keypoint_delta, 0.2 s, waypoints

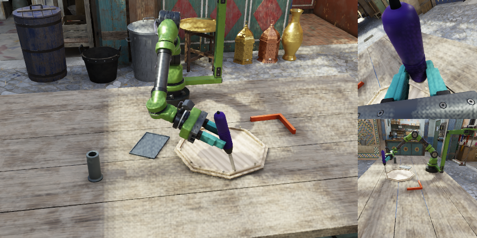R 135 613 949, 90 32 -30, -39 24 -89, 33. Camera 1527, 0 50 87, 100 -1 0

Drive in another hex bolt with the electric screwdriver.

R503498505485510465509494524
